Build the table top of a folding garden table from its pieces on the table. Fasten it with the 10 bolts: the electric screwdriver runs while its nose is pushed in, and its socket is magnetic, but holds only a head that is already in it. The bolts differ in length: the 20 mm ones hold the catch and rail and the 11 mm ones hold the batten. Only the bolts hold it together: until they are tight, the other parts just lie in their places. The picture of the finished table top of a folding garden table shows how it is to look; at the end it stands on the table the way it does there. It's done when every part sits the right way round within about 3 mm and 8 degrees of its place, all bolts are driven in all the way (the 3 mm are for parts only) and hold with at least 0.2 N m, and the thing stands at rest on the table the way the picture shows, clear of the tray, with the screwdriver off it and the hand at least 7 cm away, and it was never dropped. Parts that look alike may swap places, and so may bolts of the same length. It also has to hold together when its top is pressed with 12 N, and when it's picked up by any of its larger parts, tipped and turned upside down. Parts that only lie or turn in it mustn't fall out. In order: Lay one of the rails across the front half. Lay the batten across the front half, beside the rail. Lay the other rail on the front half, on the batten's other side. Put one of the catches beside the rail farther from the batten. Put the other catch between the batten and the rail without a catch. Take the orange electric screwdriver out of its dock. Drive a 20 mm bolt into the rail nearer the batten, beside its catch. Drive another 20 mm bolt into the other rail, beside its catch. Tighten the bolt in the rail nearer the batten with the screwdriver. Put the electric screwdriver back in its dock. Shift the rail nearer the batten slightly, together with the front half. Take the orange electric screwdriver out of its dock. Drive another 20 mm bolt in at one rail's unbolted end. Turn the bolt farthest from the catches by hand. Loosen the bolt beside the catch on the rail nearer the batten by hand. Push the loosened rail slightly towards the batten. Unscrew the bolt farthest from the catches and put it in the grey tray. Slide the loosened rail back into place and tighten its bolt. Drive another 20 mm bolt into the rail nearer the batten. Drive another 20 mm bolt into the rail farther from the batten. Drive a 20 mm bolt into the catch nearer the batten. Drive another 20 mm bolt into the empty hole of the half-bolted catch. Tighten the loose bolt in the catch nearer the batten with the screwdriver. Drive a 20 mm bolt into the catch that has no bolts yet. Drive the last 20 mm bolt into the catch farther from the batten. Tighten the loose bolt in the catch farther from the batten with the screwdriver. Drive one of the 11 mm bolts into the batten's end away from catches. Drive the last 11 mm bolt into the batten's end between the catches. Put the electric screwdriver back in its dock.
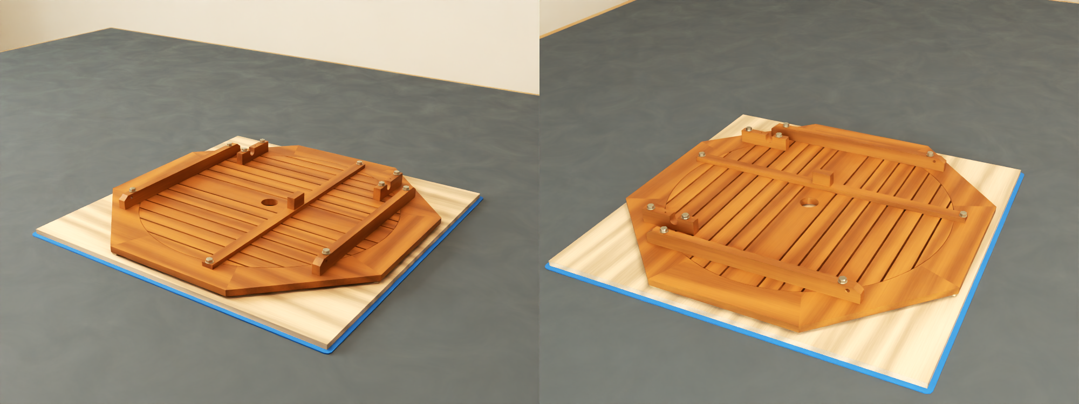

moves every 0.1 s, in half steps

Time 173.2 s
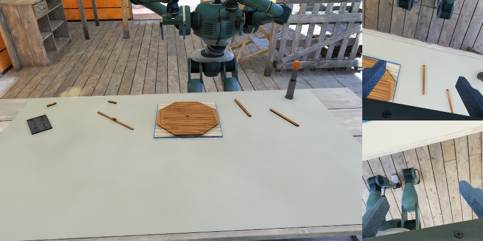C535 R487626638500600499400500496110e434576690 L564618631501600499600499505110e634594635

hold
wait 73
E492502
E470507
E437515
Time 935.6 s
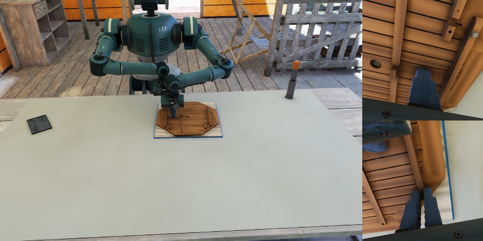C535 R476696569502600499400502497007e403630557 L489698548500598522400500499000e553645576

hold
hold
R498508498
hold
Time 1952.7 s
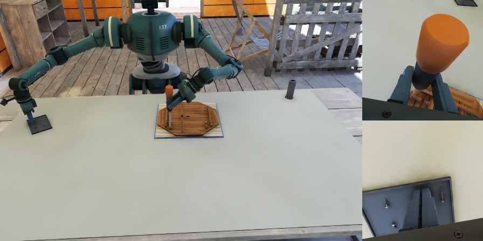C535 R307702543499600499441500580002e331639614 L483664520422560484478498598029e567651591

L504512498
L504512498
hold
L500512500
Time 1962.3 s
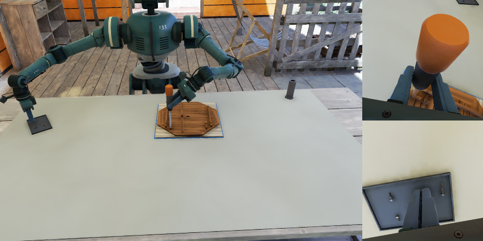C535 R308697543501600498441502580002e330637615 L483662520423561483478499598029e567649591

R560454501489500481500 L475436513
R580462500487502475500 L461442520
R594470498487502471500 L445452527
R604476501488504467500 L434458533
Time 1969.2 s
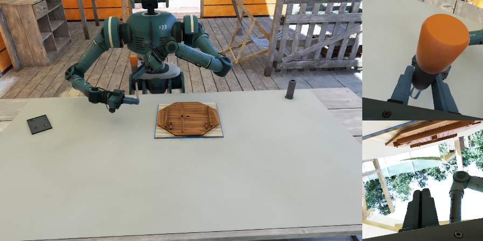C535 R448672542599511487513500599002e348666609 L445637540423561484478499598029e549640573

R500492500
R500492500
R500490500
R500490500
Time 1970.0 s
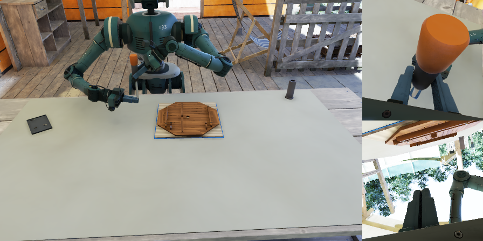C535 R447670542598512487513500599002e347665608 L445636540422561483478499598029e549640573

R502492500
hold
R500494500
hold
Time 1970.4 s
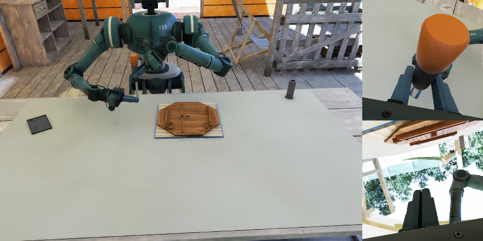C535 R447669542599511487513500599002e347665608 L445636540422561483478499598029e550640573

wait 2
R500500500
R500504500
R500506500
R500506500
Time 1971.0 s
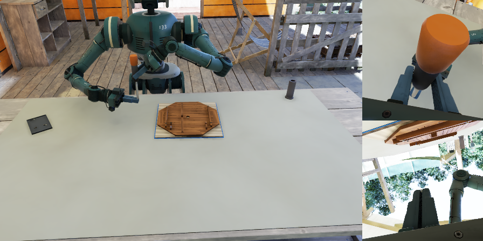C535 R448670542599511487513500599002e348665609 L445636540423561483478499598029e549640573

hold
hold
hold
hold
Re516522511
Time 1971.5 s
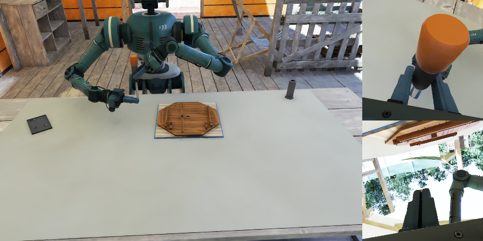C535 R448670542599511487513500599002e348665609 L445636540423561483478499598029e549640573

hold
hold
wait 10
R500500500500500500514
R500500500500500500510
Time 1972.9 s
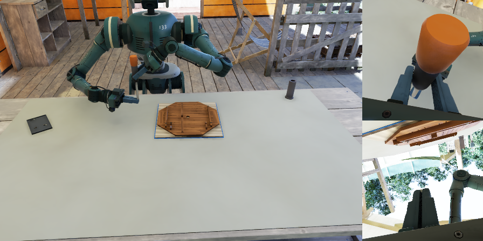C535 R448670542599511487513500599003e350668610 L445637540423561483478499598029e549640573

hold
hold
R498500502
R492500504
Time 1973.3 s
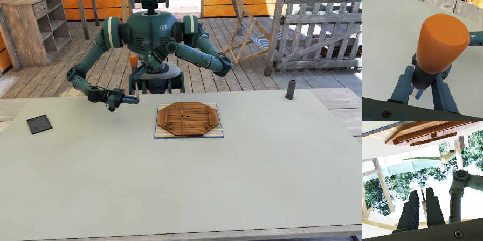C535 R447670542599511487513500599012e350668610 L445637540423561484478499598029e549640573

R480500505500500502500
R460500504496500506503
R440500505491498512500
R424504508487496519500
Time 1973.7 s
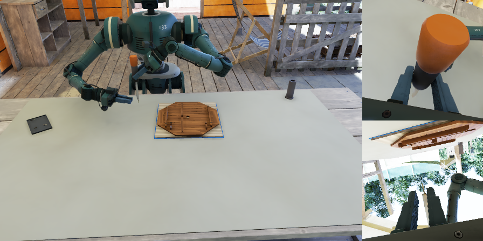C535 R437671543598516487512505599015e345664613 L445637540423561484478499598029e549640573

R411506510481496529495 L504498498
R404508507478494535500 L516500495
R402510503478492537500 L533502490
R400512501478490537500 L557504485
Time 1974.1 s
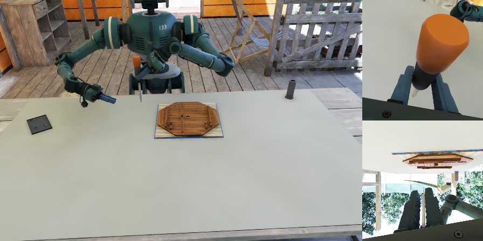C535 R415673544591539487504523597010e335651619 L450637538423561484478499598029e552641575

R400512501480490537500 L575506482500502500500
R400514501482490537500 L587508478
R398514503486490539500 L593508474
R396514505488490539500 L593508474
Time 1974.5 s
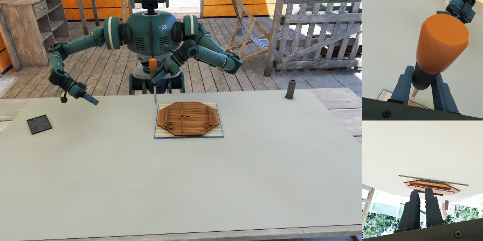C535 R393676545577562487488534593010e328637622 L469639533422561484479499598029e563641583

R396514505488490537500 L591508474
R396514505490490536500 L591508472
R396512505492490538500 L591508474
R396512505496490538500 L591508474
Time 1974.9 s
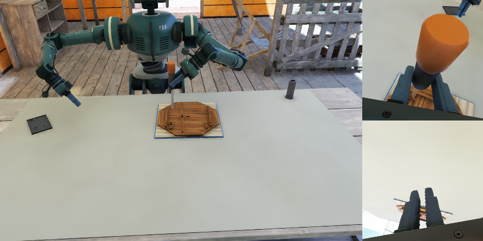C535 R370678546558580487471535589010e325622625 L489641528422561484479499598029e572641591

R398514505498490536500 L591508472
R398516505500490536500 L591508472
R398516505502490536500 L593512474
R398512503504490536500 L593516476
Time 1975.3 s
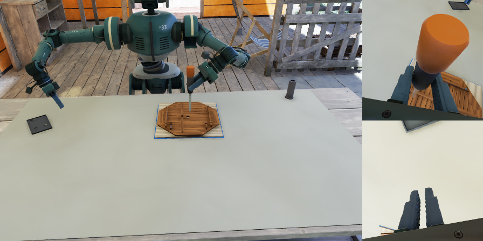C535 R347681547536593492456525587010e325618625 L510643522422561484479499598029e577640596

R398512503506490534500 L589524478
R396516505508492532500 L577532480500500498500
R396522507510494533500 L561538483
R396526507511494531500 L541540488
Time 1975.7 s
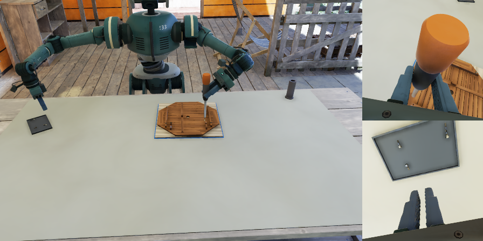C535 R324685548513599499447507585010e326626623 L525651518423561484479499598029e578640599

R400528505513496529500 L524538493
R412532504515498527500 L510526496
R428536503513498523500 L502514498
R450538502509498516500
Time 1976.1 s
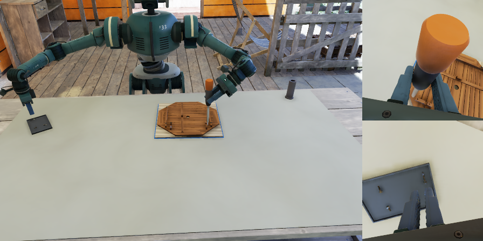C535 R305692549495599509446490583010e328634617 L527656517423562484479499598029e578642599

R470536501506498510500
R488526499
R496514500
R500506500500500502500
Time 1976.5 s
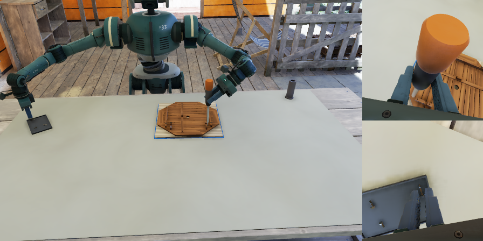C535 R303696550492599511446486583010e330636614 L527656517423562484479499598029e578642599

hold
R502502498
hold
hold
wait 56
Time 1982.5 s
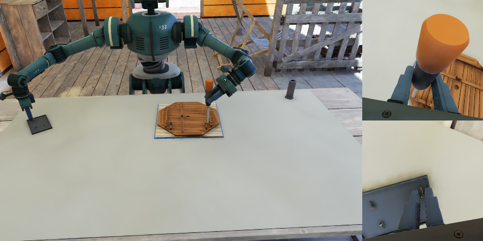C535 R303697549492599511446486583010e330636614 L527656517423562484479499598029e578642599

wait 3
R500502500 L500500502
R500506500 L498502506
R500508502 L498504510
R500510502500498500500 L500502510
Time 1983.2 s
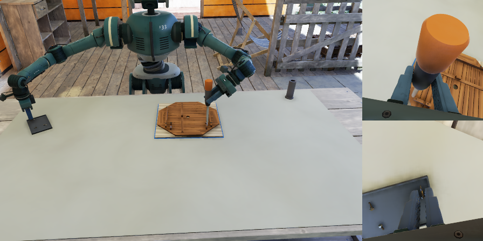C535 R303698549492599511446486583010e330637614 L527657518423562484479499598029e579642601

R498510500 L500502510
R500510500502498500500 L500504508
R500508500 L498504508
R498508502 L498502510
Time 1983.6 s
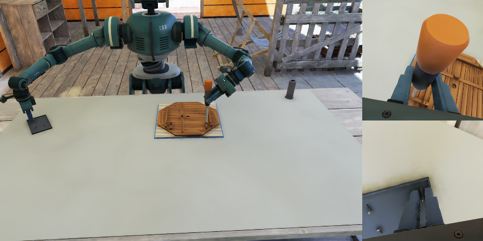C535 R303700549491599512445486582010e330638614 L526658520423562484479499598029e580642602

R498508500 L500504508
R500508500
R500508500 L500502500
R500508500
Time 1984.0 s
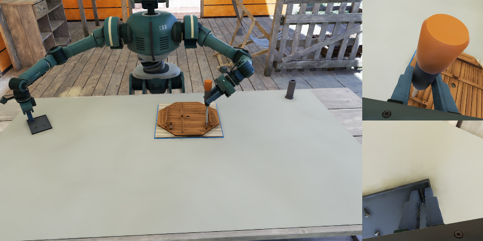C535 R303702549491599512445486582010e331638613 L526658521423562484479499598029e580643603

R500506500
R500500500
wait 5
R502500498
R502500496
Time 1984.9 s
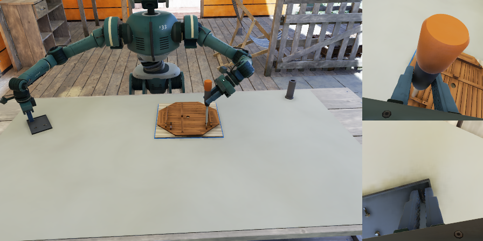C535 R303701549491599512445485582010e331639613 L526658521423562484479499598029e580643603

R504500494
R502500494498500498500
R502500496490500494500
R502502498484500491500
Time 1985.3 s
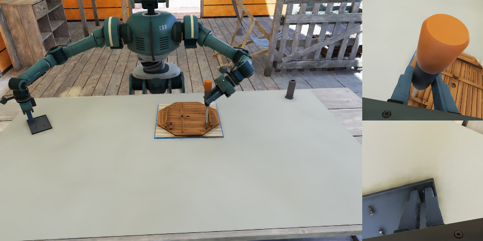C535 R303702548494600507444491583010e331638614 L526659521423562484479499598029e580643603

R500504500484500489500
R498502500486500489500
hold
R500502500498500500490
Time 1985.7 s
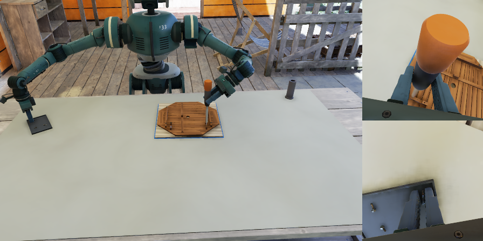C535 R303702548500600499444500583010e329636618 L526658521423562484479499598029e580643603

hold
hold
hold
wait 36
L500500500
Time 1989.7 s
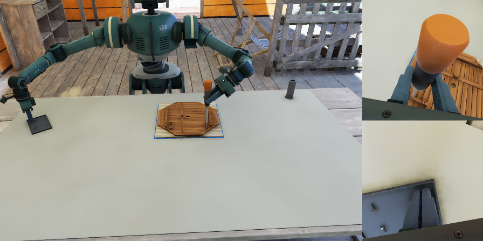C535 R303702548499600499444500583002e329636618 L526658521423562484479499598029e580643603

L500504500
L500506500
L500508500
L500508500
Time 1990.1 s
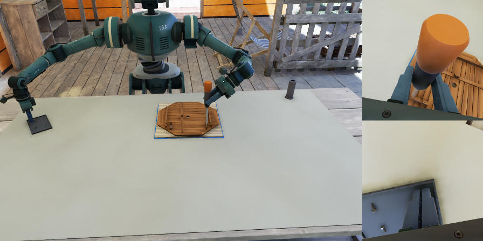C535 R303702548499600499444500583002e329636618 L526660521423562484479499598029e580643604

L500510500
L500508500
L500508502
L500508502
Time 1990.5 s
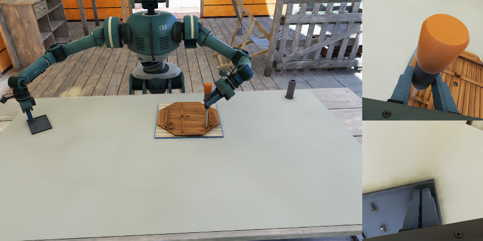C535 R303702548499600499444500583002e329636618 L526662521423562484479499598029e580644604

L500508500
L502508500
L500508500
R500500500 L500498500
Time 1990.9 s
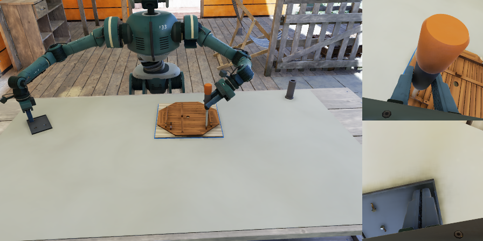C535 R303702548499600499444500583002e329636618 L526663521423561484479499598029e580644604

hold
hold
hold
L500498500
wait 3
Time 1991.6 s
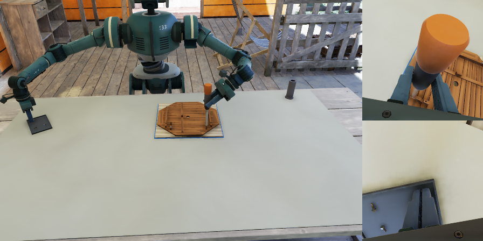C535 R303702548499600499444500583002e329636618 L526663521423562484479499598029e580644604

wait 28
L500502500
L500508500
L500510500
L500514500
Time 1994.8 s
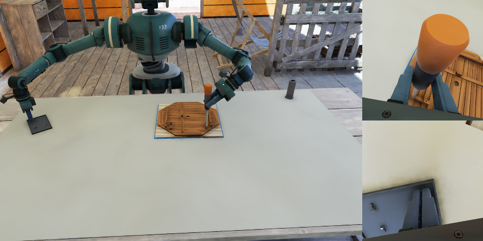C535 R303702548499600499444500583002e329636618 L527663521423562484479499598029e580644604

hold
hold
L498510500
hold
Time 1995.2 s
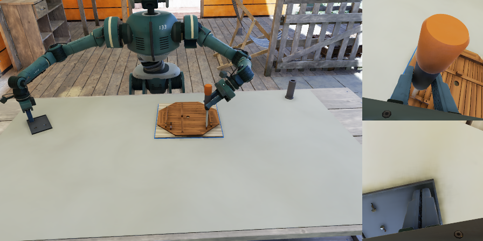C535 R303702548499600499444500583002e329636618 L527664521423561484479499598029e580644604

hold
L498512500
hold
hold
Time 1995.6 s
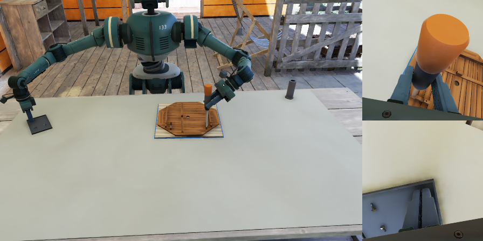C535 R303702548499600499444500583002e329636618 L527664521423562484479499598029e580645604

hold
hold
hold
L498512500
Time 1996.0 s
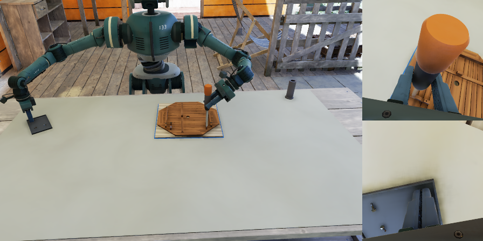C535 R303702548499600499444500583002e329636618 L527664521423562484479499598029e580645604

hold
hold
hold
hold
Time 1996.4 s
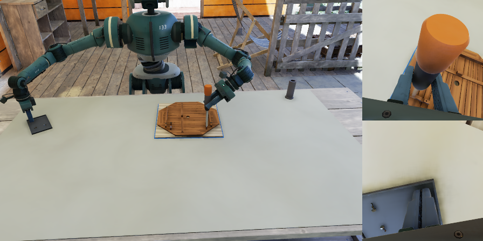C535 R303702548499600499444500583002e329636618 L527664521423562484479499598029e580645604

hold
hold
hold
hold
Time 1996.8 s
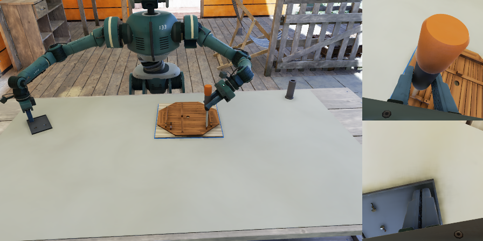C535 R303702548499600499444500583002e329636618 L527664521423562484479499598029e580645604

hold
hold
hold
hold
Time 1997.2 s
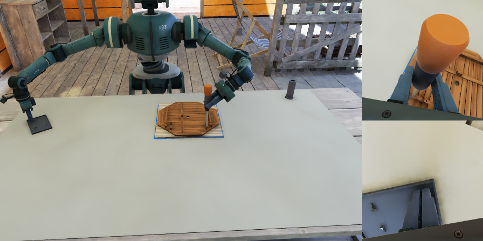C535 R303702548499600499444500583002e329636618 L527664521423562484479499598029e580645604

hold
hold
hold
hold
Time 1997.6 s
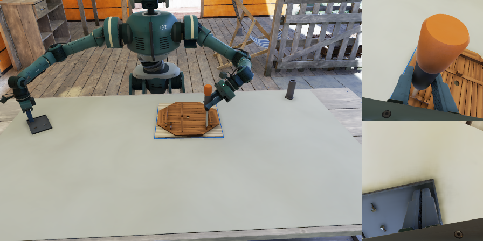C535 R303702548499600499444500583002e329636618 L527664521423562484479499598029e580645604

hold
hold
hold
hold
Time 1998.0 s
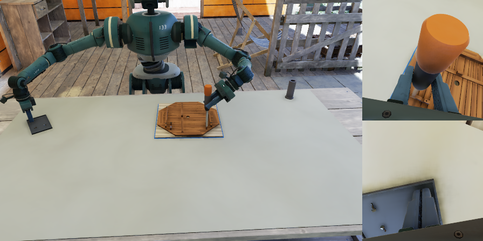C535 R303702548499600499444500583002e329636618 L527664521423562484479499598029e580645604

hold
hold
hold
hold
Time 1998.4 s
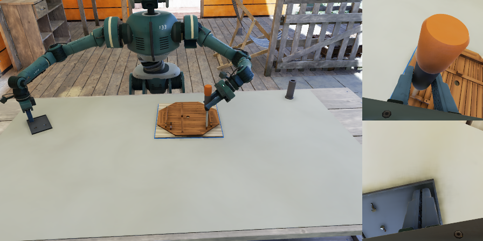C535 R303702548499600499444500583002e329636618 L527665521423562484479499598029e580645604

hold
hold
hold
hold
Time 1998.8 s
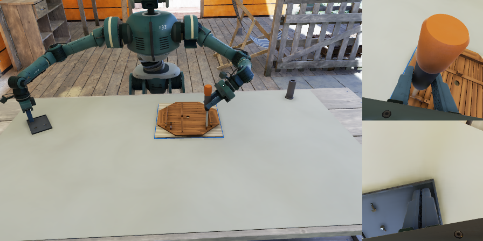C535 R303702548499600499444500583002e329636618 L527665521423562484479499598029e579645604

hold
hold
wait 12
R500494500 L498500500
R502484500 L498492500
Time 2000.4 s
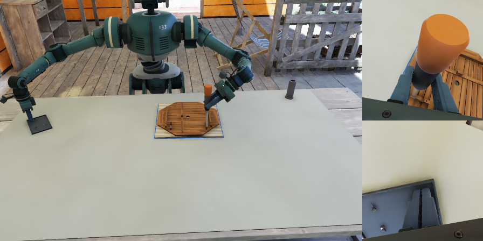C535 R303702548499600499444500583002e329636618 L527664521423562484479499598029e580645604

R510468498498500496500 L496474500
R522456499494500492500 L492454502
R542454500491502486500 L478444507
R564458499489502481500 L462446508
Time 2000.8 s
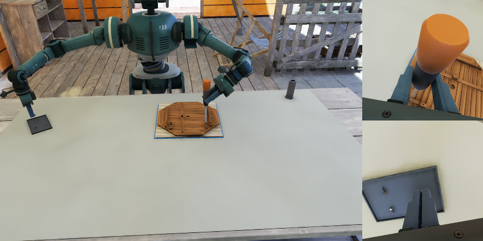C535 R309693548505600495445507583002e327630622 L524657521423562484479499598029e580642603

R582464498487502475500 L443452509
R596472497487502471500 L429462515500500502500
R604476497488504467500 L421472520
R606478497490506465500 L419476520
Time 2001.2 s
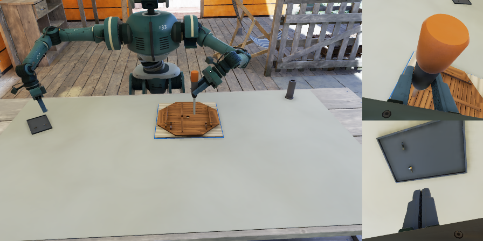C535 R329687547524596486449525583002e325612626 L509648524423562484479499598029e578641600

R604480495492506466500 L415480520
R604484495494506466500 L413482522
R604486497496506464500 L411484522
R602486497498506464500 L411484522
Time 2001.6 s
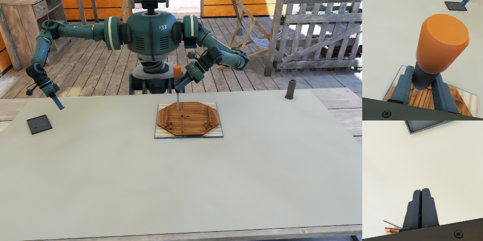C535 R352683546547586480461540583002e325607626 L490645529423562484479499598029e574642594

R604486499500508464500 L411484520
R604486499504508464500 L411484518
R604486499506508464500 L413484520
R604488497508506462500 L413482520
